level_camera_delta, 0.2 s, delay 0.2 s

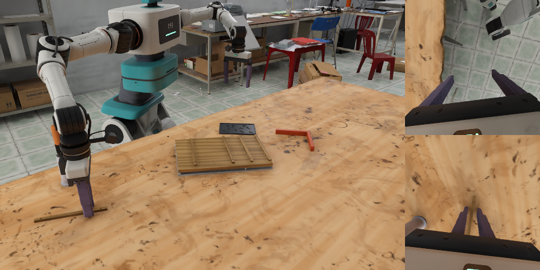R -308 563 675, 0 100 0, 27 0 -96, 27. L 179 518 1612, 1 100 0, -84 0 55, 116. Base. Camera 580, 0 45 89, 100 0 0

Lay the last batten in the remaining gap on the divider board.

R500503500500500500473 L500500500 B500500500
